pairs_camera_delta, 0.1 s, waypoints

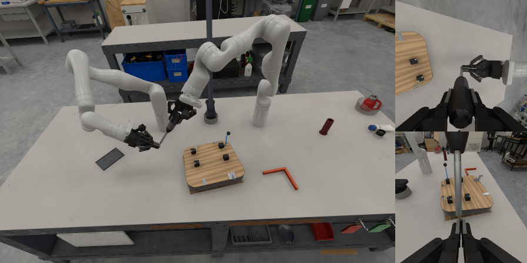R -214 68 962, 85 36 39, 2 71 -70, 2. L -96 -59 847, -47 64 60, -88 -32 -35, 31. Camera 929, -5 -71 -71

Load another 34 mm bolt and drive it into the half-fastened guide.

R: position x=+1 y=-4 z=-1 rotation rx=+0.2 ry=+0.1 rz=+0.1 grip=-2 | L: position x=+1 y=-1 z=-1 rotation rx=+0.1 ry=+0.3 rz=-0.4 grip=-11
